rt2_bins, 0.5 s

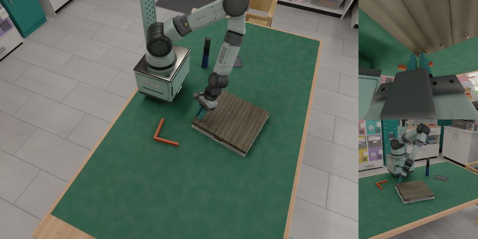R 263 -141 72, -22 -37 -90, 86 -52 0, 13. Camera 463 -848 1108, -23 51 -83, 91 41 0

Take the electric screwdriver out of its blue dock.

0 136 196 154 177 114 135 111
